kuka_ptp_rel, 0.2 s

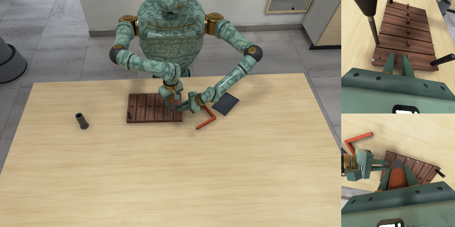R joints 117 8 -90 71 -119 118 -7, 580 -14 186, 0 0 -100, 50 -86 0, 34. L joints 110 37 -120 99 -36 34 -90, 518 34 44, -7 -79 -60, -100 8 0, 20. Torso joints 183. Base. Camera 1361 -21 1190, -58 0 -82, 2 100 -1

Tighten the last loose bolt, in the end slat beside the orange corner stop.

R: PTP_REL {A1 0.52, A2 -0.03, A3 0.08, A4 0.12, A5 0.21, A6 0.42, A7 -0.03}
R: GRIP(0.0)
L: PTP_REL {A1 -0.45, A2 -0.03, A3 0.03, A4 -0.04, A5 -0.08, A6 -0.28, A7 -0.13}
